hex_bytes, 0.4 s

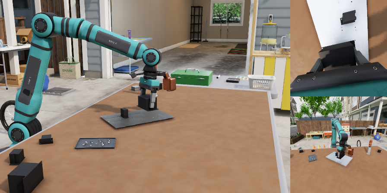R 7 400 1433, -12 99 -7, -51 0 86, 77. Camera 475, 0 25 97, 100 0 0

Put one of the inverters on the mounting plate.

6778BE9077F07FB82F654
